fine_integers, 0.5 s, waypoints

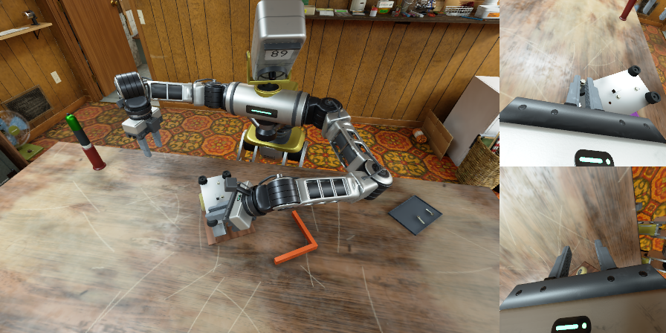R 379 -280 172, 0 0 -100, -100 0 0, 44. L 523 3 139, 12 -82 -57, -99 -13 -1, 11. Base. Camera 822 219 635, -69 -26 -68, -34 94 -1
37944,-28014,17233,22174,-22232,44,4427,52272,261,13945,17602,-15524,9403,1068,0,0,0

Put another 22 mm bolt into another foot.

37942,-28016,17233,22172,-22234,43,4427,52406,187,13634,17603,-15530,9406,0,-23,-1,0
